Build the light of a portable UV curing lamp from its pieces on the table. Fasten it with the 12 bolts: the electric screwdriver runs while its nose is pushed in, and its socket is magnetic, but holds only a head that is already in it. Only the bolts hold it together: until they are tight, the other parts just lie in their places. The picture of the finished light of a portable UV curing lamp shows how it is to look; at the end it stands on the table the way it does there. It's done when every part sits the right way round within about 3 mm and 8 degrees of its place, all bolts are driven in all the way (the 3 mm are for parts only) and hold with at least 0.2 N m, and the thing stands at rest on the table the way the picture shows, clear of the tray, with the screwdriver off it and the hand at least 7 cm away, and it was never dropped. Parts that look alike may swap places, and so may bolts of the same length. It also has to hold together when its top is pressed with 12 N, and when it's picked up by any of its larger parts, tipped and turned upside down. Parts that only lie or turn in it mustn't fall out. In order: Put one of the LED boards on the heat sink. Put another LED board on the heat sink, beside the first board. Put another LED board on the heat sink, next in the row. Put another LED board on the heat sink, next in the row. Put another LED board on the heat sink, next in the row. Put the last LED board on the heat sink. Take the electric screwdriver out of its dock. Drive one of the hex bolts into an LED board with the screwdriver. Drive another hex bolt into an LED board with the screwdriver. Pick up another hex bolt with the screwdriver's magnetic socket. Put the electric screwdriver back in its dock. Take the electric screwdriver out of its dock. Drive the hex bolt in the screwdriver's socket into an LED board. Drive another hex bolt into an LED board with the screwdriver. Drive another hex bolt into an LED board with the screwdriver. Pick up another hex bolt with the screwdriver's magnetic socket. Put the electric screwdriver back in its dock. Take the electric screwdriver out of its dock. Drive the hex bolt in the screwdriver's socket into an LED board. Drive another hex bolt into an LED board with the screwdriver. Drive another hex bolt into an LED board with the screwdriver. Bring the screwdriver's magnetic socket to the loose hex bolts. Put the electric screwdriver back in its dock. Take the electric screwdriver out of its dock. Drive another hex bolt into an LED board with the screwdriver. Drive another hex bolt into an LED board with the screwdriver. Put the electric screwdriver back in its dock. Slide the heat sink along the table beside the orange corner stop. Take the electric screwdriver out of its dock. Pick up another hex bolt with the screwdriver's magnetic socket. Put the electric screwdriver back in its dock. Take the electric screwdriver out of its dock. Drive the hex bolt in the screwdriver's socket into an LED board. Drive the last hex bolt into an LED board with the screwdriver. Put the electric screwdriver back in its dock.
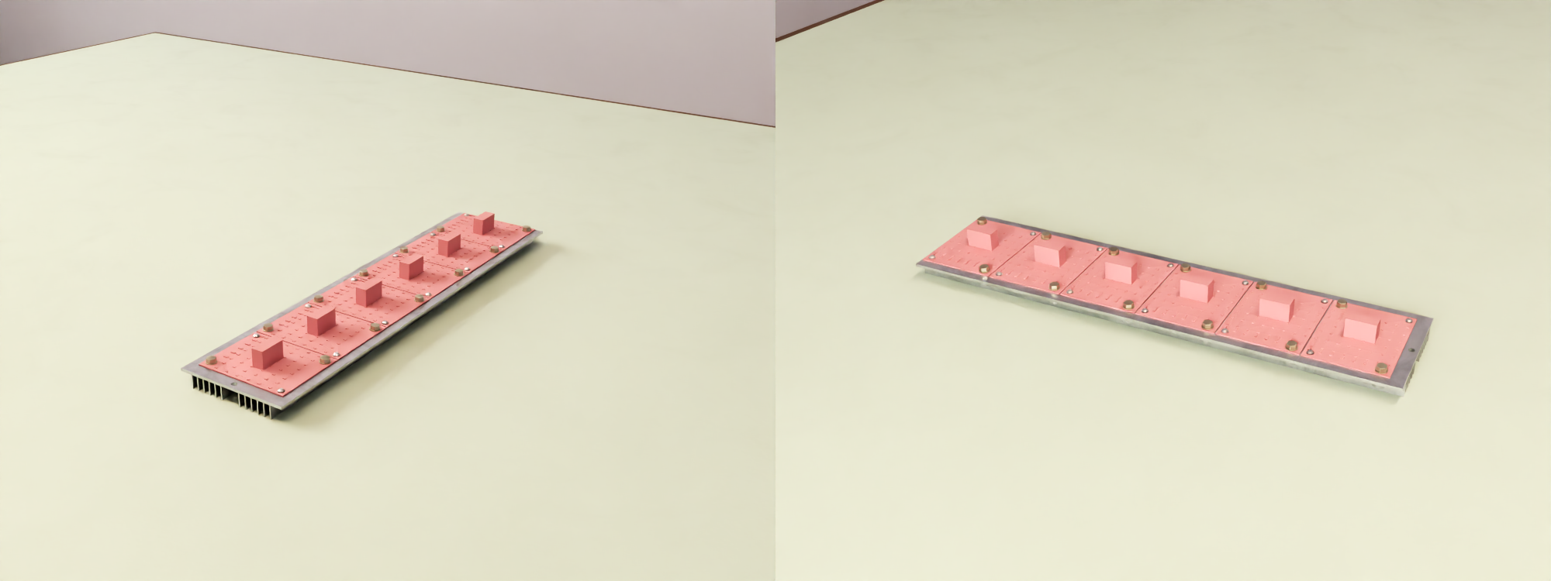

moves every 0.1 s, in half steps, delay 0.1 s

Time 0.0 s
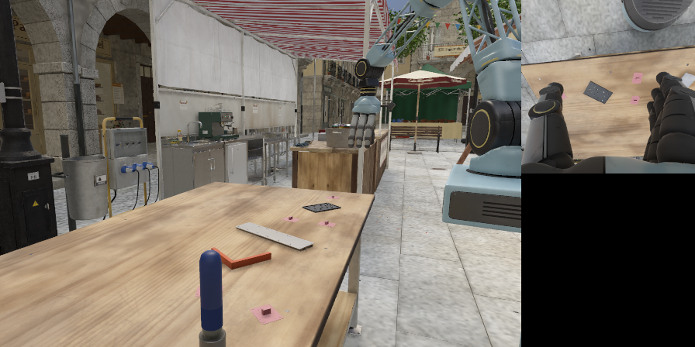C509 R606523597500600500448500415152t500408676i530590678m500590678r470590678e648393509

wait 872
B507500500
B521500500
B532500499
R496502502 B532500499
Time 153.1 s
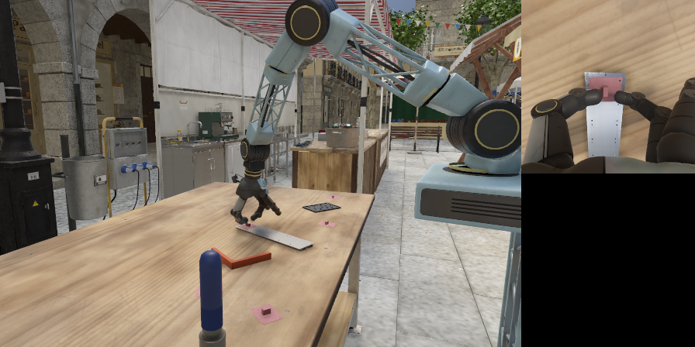C509 R490594561492598518574494567019t500478658i530624657m500520661r470624657e534437485

R560458511501526498500
R572466514501538498500
R583478512499546497500
R589486513499552497500
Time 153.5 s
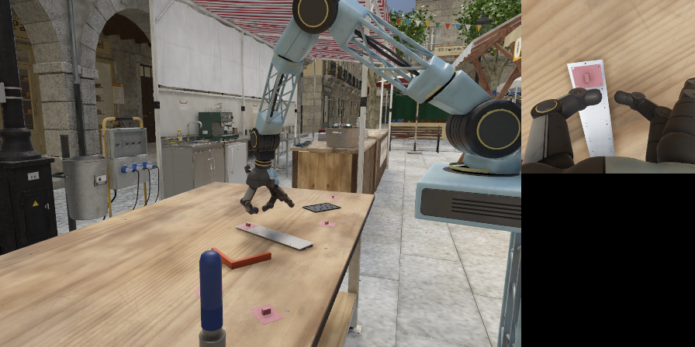C509 R502585563495598520585494553019t500478658i530624657m500520661r470624657e538430481

R591494514501556498500
R590500516501558498500
R592504517499558497500
R593504518499556497500
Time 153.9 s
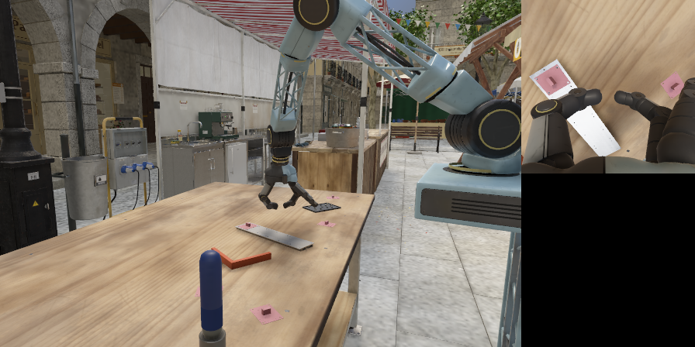C509 R522583566503598520599494514019t500478658i530624657m500520661r470624657e538430477

R594504517499556497500
R594504517499556497500
R593508515499552497500
R590510516501546498500
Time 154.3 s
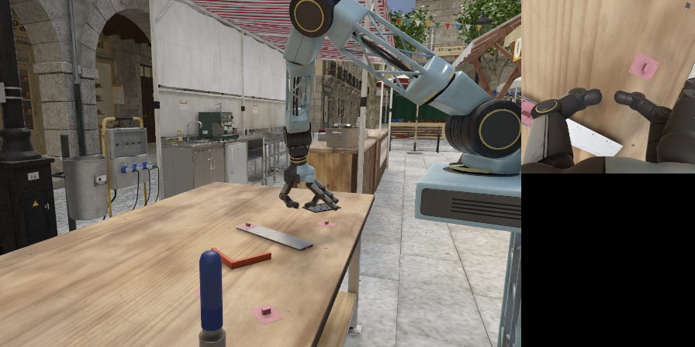C509 R542584569512598516596493472019t500478658i530624657m500520661r470624657e536433478

R579510514501536498500e491518525
R562510512499524497500
R538506508499512497500
R521502504500506500500
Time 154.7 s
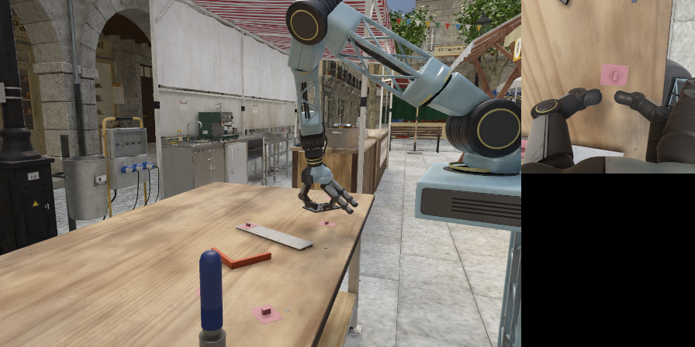C509 R559586572516598512584493447019t500478658i530624657m500520661r470624657e535436484

R509500501500502500500
hold
hold
hold
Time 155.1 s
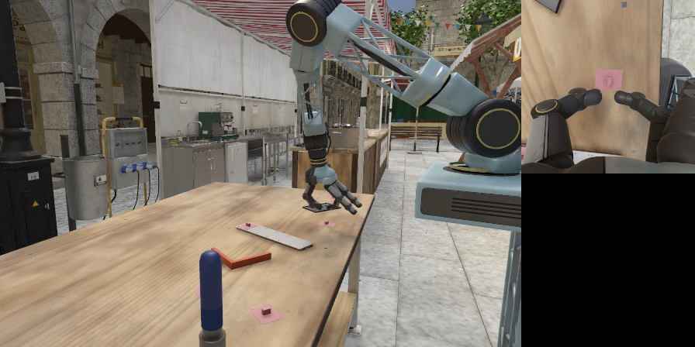C509 R562586573517598512583492444019t500478658i530624657m500520661r470624657e535436486

hold
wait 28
R502502501
R504506501
R508520503
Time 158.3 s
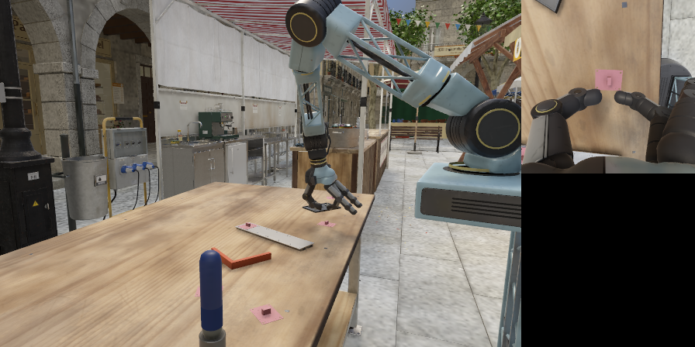C509 R562587573517598512583492445019t500478658i530624657m500520661r470624657e535436486

R513536506
R514546507
R511546505
R506536502
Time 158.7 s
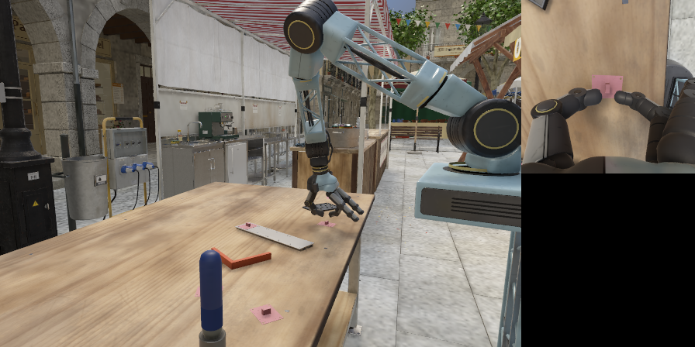C509 R565595574517598512583492445019t500478658i530624657m500520661r470624657e534440491

R503524502
R502512501
hold
R500502500
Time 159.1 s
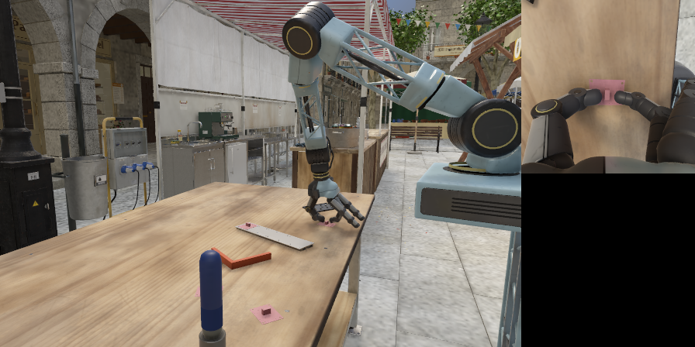C509 R565599574517598512583492445019t500478658i530624657m500520661r470624657e533443495

Rt500501499m500498499
R500500500t500505499m500495499
Rm500494500
Rm500495500
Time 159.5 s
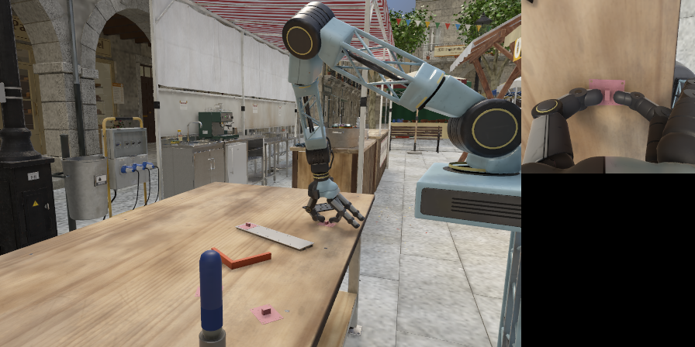C509 R565600574517598512583492445014t500480658i530624657m500517660r470624657e533443496

Rt500503500m500495500
Rt500503500m500495500
Rt500503500m500495500
Rt500504500m500495500
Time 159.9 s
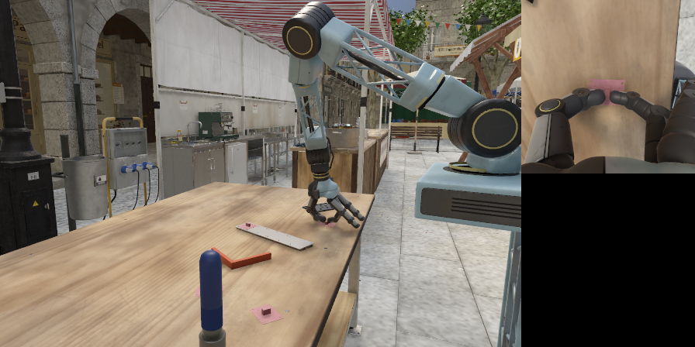C509 R565599574517598512583492445005t500484658i530624657m500511660r470624657e533442496

Rt500504500m500496500
Rt500500499m500498499
Rt500502498i500498501m500495496r500498502
Ri500496504r500496504
Rt500503498i500494505m500494497r500495505
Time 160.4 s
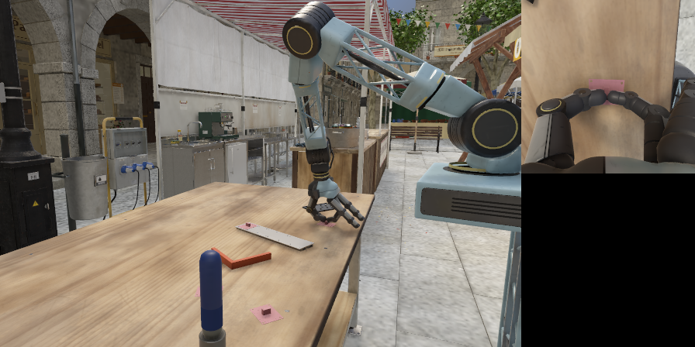C509 R565599574517598512583492445001t500485658i530623659m500509660r470624658e533442496

Rt500504498i500492506r500494505
Ri500492506m500493497r500494504
R500498500t500505498i500492506r500495504
R501492498t500505497i500492505m500492496r500497502
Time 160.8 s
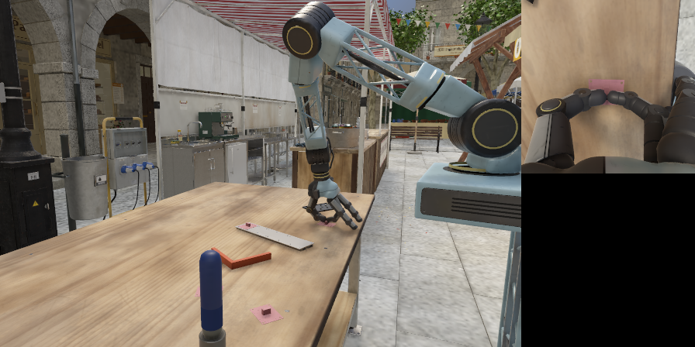C509 R565599574517598512583492445000t500485658i530615665m500509660r470614666e534442496

R501482498t500506497i500492505r500499501
R501470498i500492505m500490495r500498501
R500472500t500507496i500492505r500499501
R500484500i500492505r500499501
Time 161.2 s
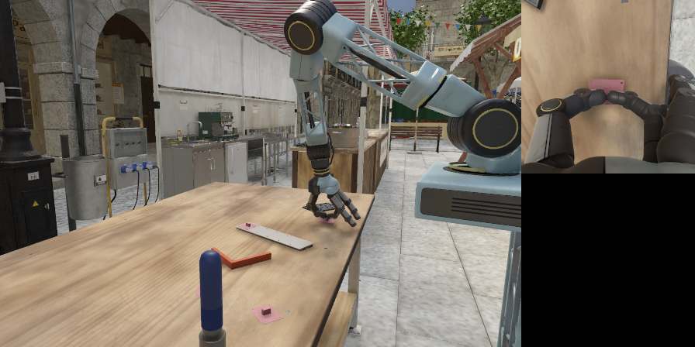C509 R565595574517598512583492445000t500485658i530605671m500509660r470609670e534440494

R502494501
hold
R500498500
hold
Rr500499500
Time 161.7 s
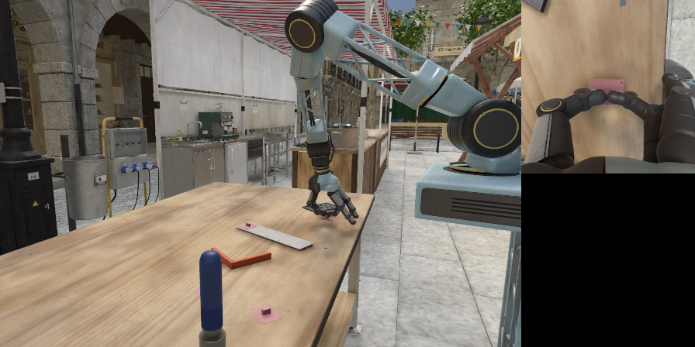C509 R565593574517598512583492445000t500485658i530598675m500508660r470608670e535439492

hold
Rr500498501
Rr500495503
Rr500494503
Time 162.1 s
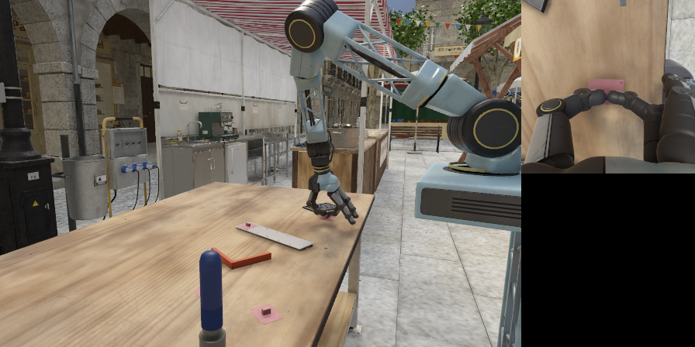C509 R565593574517598512583492445000t500485658i530598675m500508660r470607671e535439492

hold
Rr500497502
Rr500496502
hold
Rr500499500
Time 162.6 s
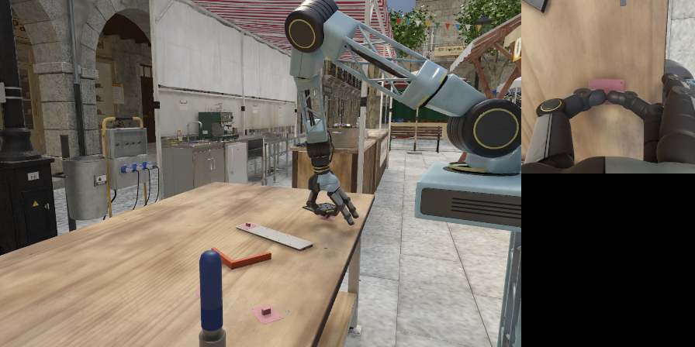C509 R565593574517598512583492445000t500485658i530598675m500508660r470600674e535439492

Rr500499500
Rr500498501
Rr500497501
Rr500497501
hold
hold
hold
hold
hold
hold
hold
hold
hold
hold
hold
Rm500491495
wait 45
R500498500
R497490498
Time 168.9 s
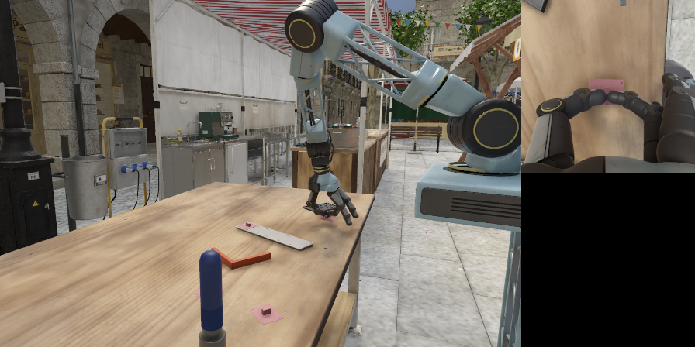C509 R565593574517598512583492445000t500485658i530598675m500509660r470594676e535439492

R491482496500498500500
R473476490500490500500
R452474483500482500500
R433476478500472500500
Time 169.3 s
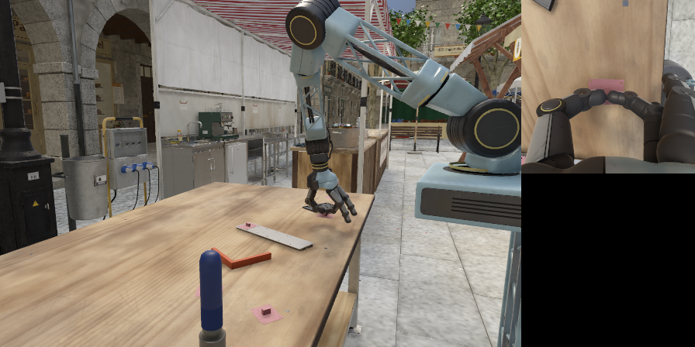C509 R562590573517598512585492447000t500485658i530598675m500509660r470594676e535437489

R420482476500460500500
R417490477500450500500
R418496475500446500500
R421498474502444501500
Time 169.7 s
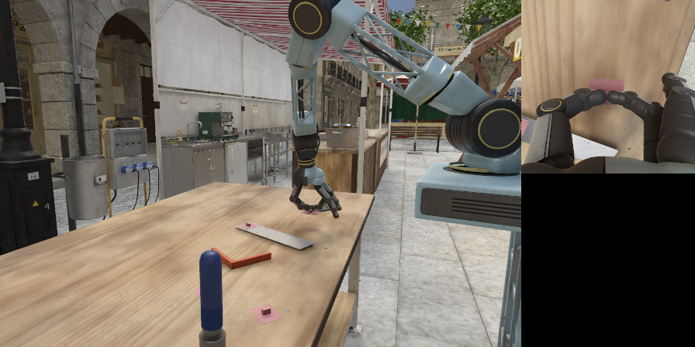C509 R546586568513598516596492473000t500485658i530598675m500509660r470594676e536432480

R421496474501444503500
R421498474501444503500
R419500473499444502500
R420502472499444502500
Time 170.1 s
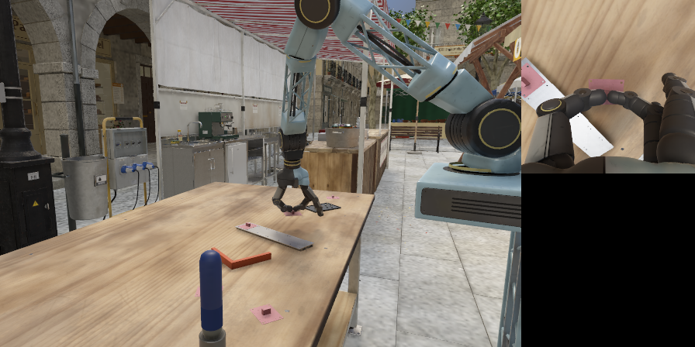C509 R529586563505598521599492515000t500485658i530598675m500509660r470594676e540428478

R419504473501446503500
R421510474501450503500
R424522477499458502500
R435530479499468502500
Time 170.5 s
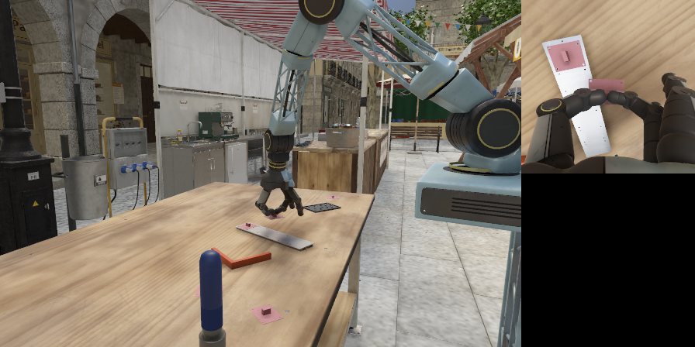C509 R511587557496598521585492553000t500485658i530598675m500509660r470594676e541426480

R448532480499478502500
R467524485499488502500
R483514493499494502500
R494506498
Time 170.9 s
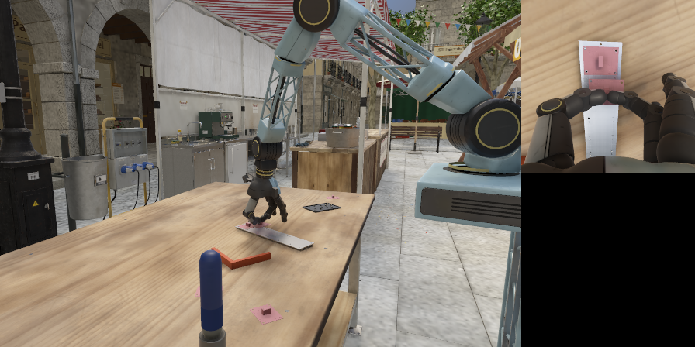C509 R500593553492598519574492567000t500485658i530598675m500509660r470594676e538430482

hold
hold
hold
hold
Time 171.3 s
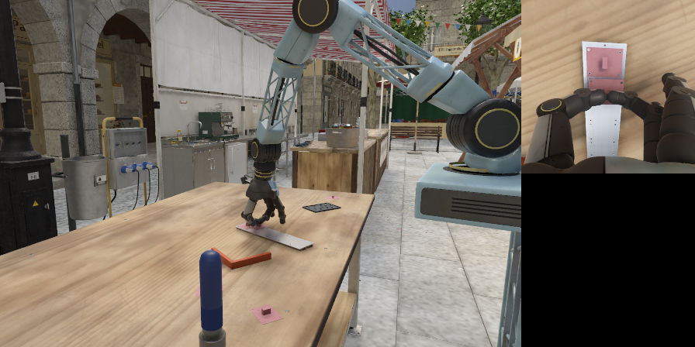C509 R499594552492598519573493568000t500485658i530598675m500509660r470594676e538431483

hold
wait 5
Rt500507495
hold
hold
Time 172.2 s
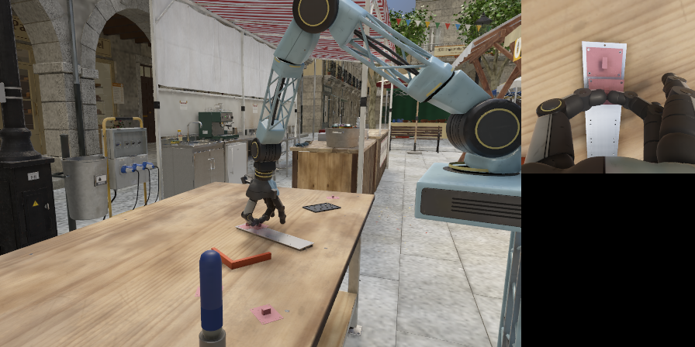C509 R499594552491598519573493568000t500485658i530598675m500509660r470594676e538431484

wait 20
Rm500491496
hold
hold
Rm500491495
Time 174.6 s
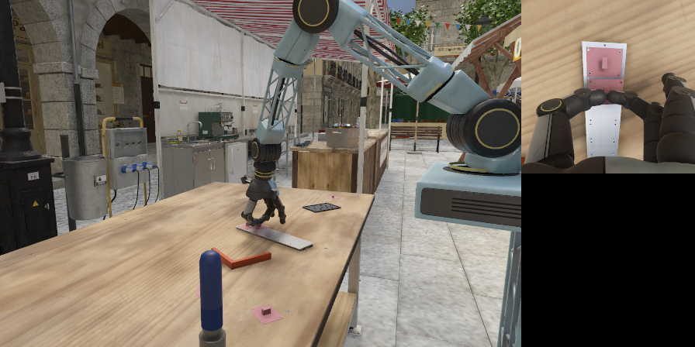C509 R499594552491598519573493568000t500485658i530598675m500509661r470594676e538431484

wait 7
Rm500490494
Rt500506496
hold
hold
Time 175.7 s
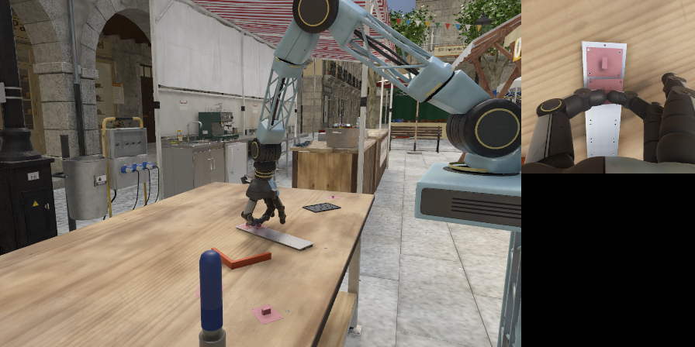C509 R499594552491598519573493568000t500486658i530598675m500509661r470594676e538431484

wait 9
Rt500506497
R498500499
R498504499
R497508498501500498500m500490493
R498508499
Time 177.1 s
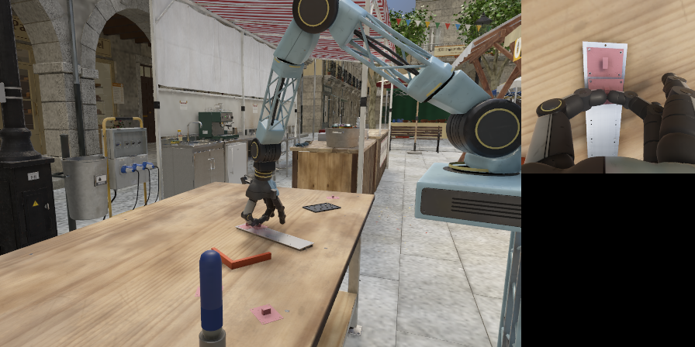C509 R499594552491598519573493568000t500485658i530598675m500509661r470594676e538431483

R498508499
R500506500m500490494
R500504500
hold
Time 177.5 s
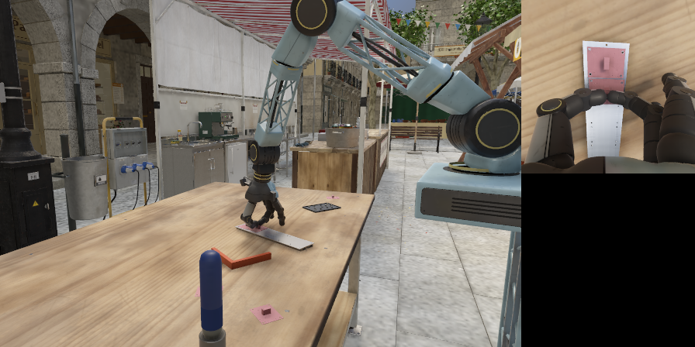C509 R498596552492598519573492568000t500485658i530598675m500509661r470594676e537433483

R500502500
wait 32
R500500500
R499498502
R499498502498500499500
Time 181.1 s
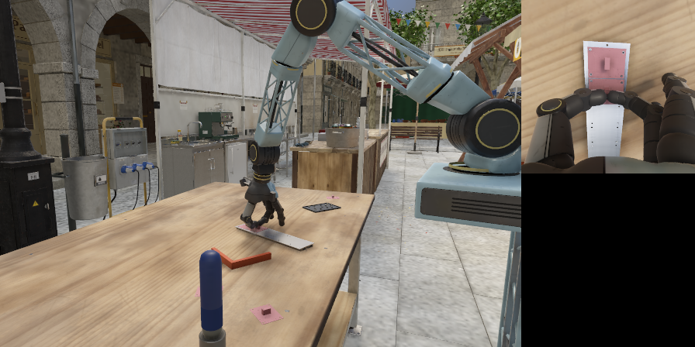C509 R498596552492598519573492568000t500485658i530598675m500509661r470594676e537433483

hold
R499500502497500501500
hold
R499500502
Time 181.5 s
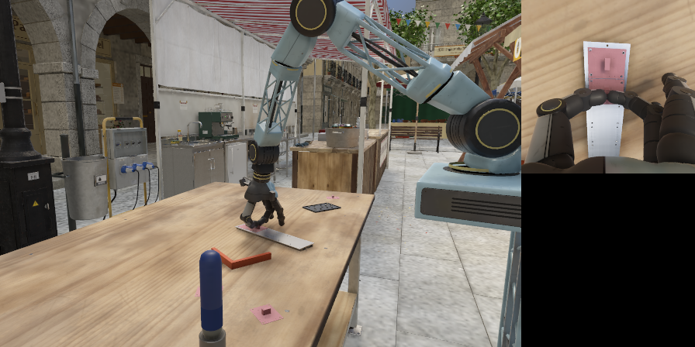C509 R498596552492598518573493568000t500485658i530598675m500509661r470594676e537433483

hold
hold
hold
hold
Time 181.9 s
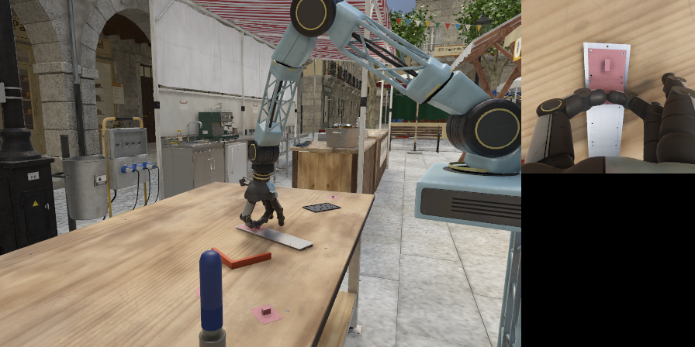C509 R498596552492598518573494568000t500485658i530598675m500509661r470594676e537433484

Rm500490493
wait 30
R501500498
hold
hold
R503502499500498500500
hold
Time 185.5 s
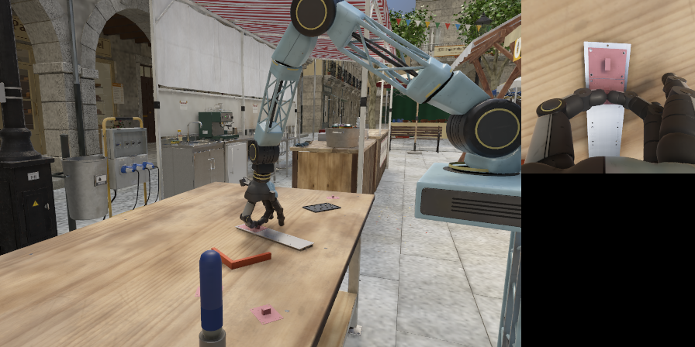C509 R498596552492598518573494568000t500485658i530598675m500509661r470594676e537433484

hold
R500500500
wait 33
Rt500504498m500493496
Rt500501499m500498499
Rt500499500m500501500
hold
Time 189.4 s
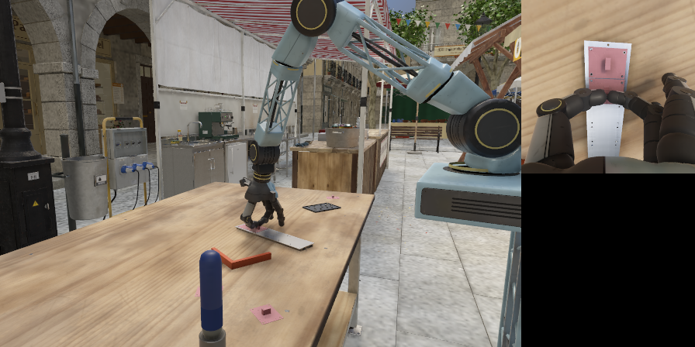C509 R498596552492598518573494569000t500485658i530598675m500508661r470594676e537433484

Rt500498500m500502500
Rt500497500i500506497m500504500r500507497
Rt500494500i500515491m500508500r500518490
Rt500493500i500515491m500509500r500520489
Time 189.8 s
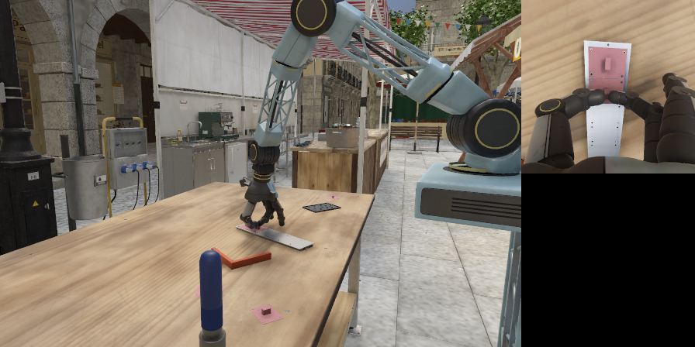C509 R498596552492598518573494569005t500483658i530601674m500511660r470598675e537433484

Rt500495500i500513491r500518488
Rt500498500i500510492r500514489
Rr500510492
Ri500507495
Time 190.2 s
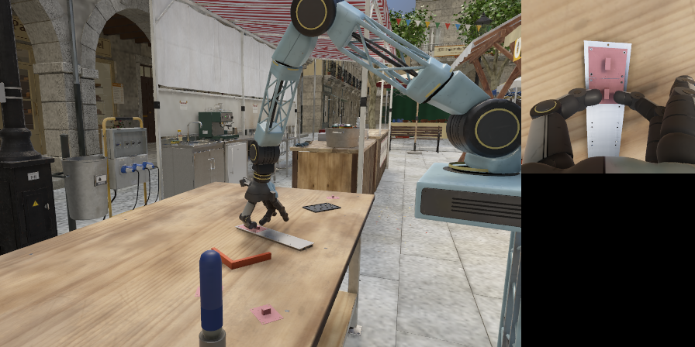C509 R498596552492598518573494569018t500478658i530615665m500519661r470619661e537433484

Ri500505496r500503497
Ri500505496
Ri500506495r500501499
Rr500503497
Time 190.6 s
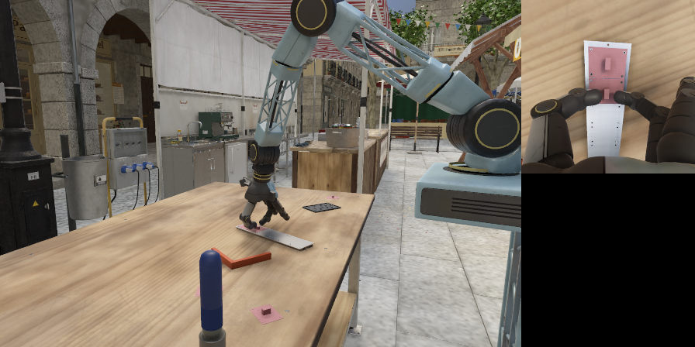C509 R498596552492598518573494569018t500478658i530621661m500519661r470621661e537433484

Rr500503497
Rr500504496
hold
Rr500505496
hold
Rr500504496
Rr500501499
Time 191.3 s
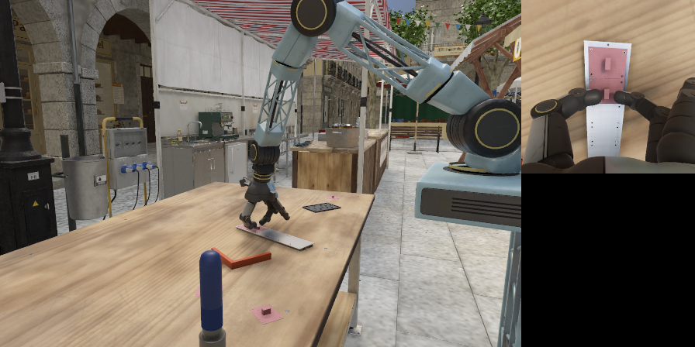C509 R498596552492598518573494569018t500478658i530624658m500519661r470623658e537433484

hold
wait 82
R500498500
R499492497
R500480493500498500500
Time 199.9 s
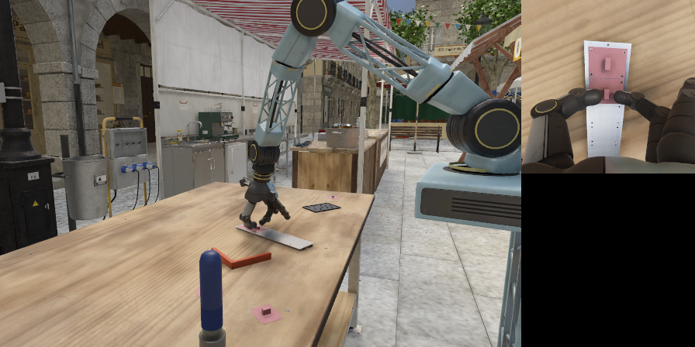C509 R498596552492598518573494569018t500478658i530624658m500519661r470624657e537432484

R496468481500492500500
R491454463500486500500
R486452445500476500500
R481462430500466500500
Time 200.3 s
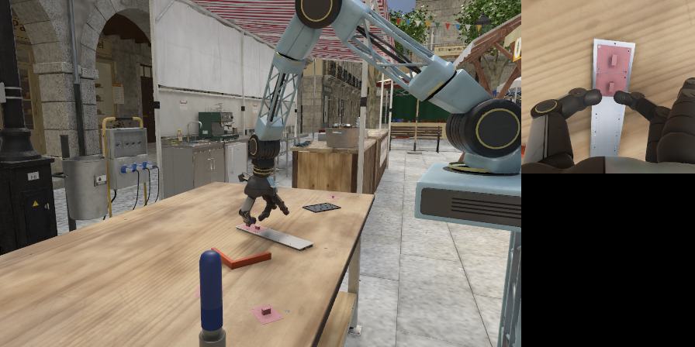C509 R497590548491598517569494573018t500478658i530624658m500519661r470624657e540427480

R482478426500458500500
R482490426501450498500
R481496427500446500500
R482500426498444499500
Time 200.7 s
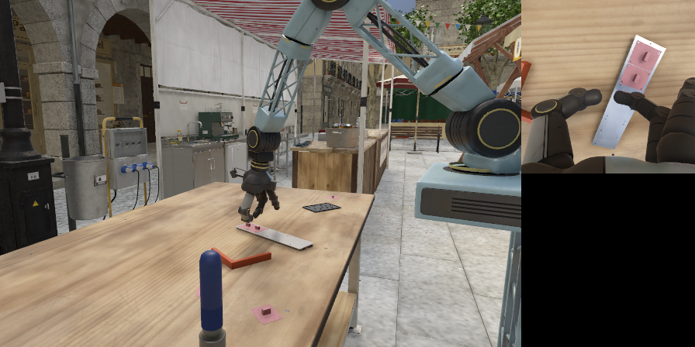C509 R493584532486598515543493590018t500478658i530624658m500519661r470624657e546420476

R482500426500444500500
R481502423499446502500
R480500425497446501500
R481498427497444501500
